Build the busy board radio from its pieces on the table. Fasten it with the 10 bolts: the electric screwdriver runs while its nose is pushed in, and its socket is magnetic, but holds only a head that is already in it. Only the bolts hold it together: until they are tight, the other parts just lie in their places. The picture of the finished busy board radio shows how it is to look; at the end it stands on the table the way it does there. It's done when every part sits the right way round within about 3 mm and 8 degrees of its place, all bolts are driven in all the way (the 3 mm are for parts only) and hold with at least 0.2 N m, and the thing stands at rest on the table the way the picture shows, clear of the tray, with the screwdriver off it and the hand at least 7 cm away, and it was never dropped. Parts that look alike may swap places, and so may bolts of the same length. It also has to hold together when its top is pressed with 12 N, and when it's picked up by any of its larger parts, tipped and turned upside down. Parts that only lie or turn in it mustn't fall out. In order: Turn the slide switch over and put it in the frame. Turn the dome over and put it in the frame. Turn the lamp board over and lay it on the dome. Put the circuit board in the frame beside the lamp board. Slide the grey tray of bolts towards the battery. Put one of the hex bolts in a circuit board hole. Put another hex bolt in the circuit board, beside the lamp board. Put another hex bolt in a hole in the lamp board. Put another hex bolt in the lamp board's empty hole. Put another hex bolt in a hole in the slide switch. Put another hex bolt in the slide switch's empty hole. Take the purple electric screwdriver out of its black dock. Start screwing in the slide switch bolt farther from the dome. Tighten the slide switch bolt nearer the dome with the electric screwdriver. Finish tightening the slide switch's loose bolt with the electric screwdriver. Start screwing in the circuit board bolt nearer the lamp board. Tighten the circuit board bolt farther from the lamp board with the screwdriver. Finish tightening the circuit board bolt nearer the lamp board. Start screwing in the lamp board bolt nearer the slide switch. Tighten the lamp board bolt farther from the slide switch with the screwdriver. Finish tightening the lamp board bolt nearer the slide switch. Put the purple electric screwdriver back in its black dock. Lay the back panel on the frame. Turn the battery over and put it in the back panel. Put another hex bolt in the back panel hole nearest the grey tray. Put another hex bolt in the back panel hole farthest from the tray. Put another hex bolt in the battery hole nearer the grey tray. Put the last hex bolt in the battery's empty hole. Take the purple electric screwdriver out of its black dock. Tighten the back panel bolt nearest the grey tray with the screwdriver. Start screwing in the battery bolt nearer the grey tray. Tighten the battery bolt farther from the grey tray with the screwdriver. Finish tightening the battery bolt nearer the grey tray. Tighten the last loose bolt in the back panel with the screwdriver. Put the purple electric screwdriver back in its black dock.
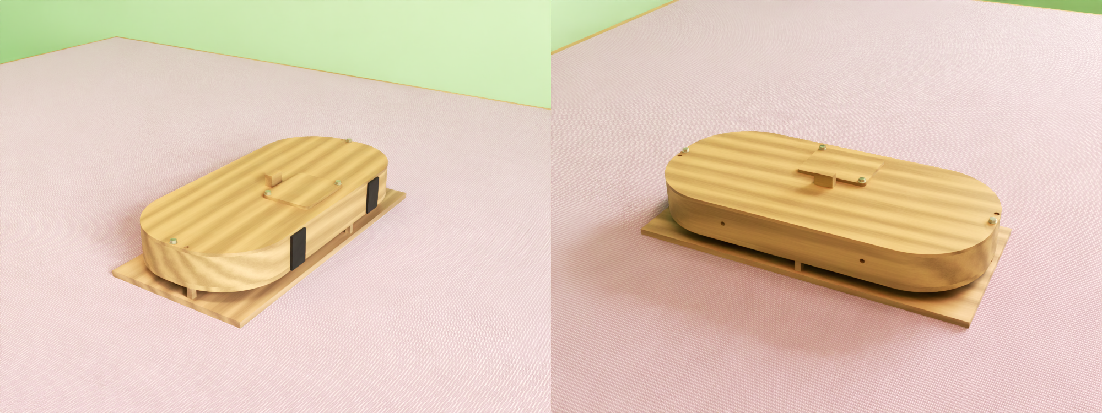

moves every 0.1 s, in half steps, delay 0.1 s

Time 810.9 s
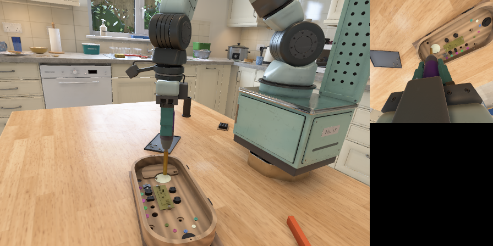C520 R492553381500600500501500400035e518427420

hold
hold
hold
hold
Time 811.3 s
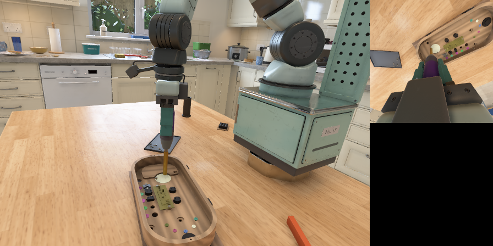C520 R492553381500600500501500400035e518427420

hold
hold
hold
hold
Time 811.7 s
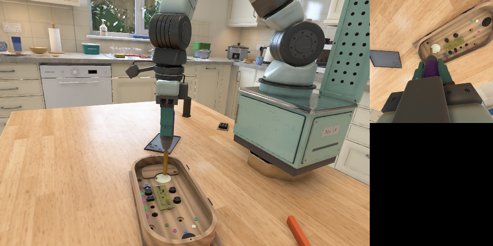C520 R492553381500600500501500400035e518427420

hold
hold
hold
R500506500
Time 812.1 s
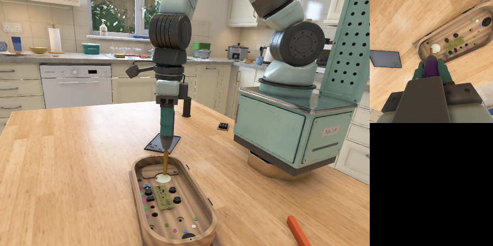C520 R492553381500600500501500400035e518427420

R501504497502500499500
R501502491506500500500
R501502485511500500500
R501504478517500500500
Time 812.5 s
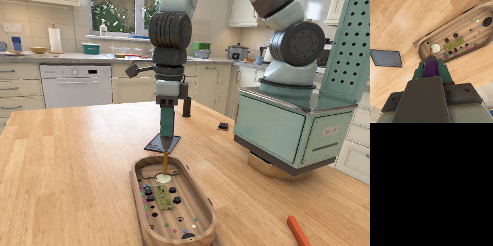C520 R492553380500600504501504400035e518427418

R501506472522500501500
R499506468525500499500
R499506466527500499500
R501508468526500501500
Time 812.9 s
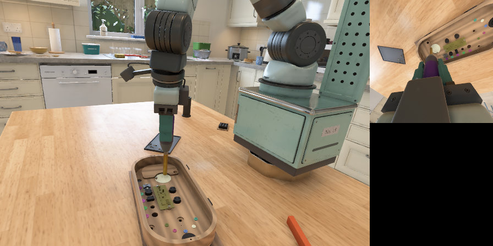C520 R492553374500598521501521402035e516430407

R501508468526500501500
R500506470523500500500
R499506475521500499500
R500502483515500501500
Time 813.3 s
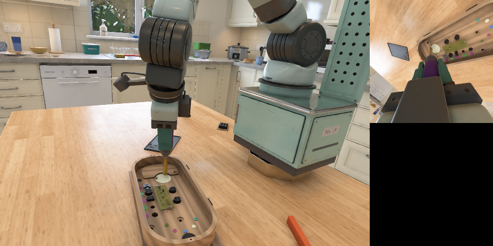C520 R492555368500591541501541409035e514438391

R500500489511500500500
R500498494
R499496496
R501490496
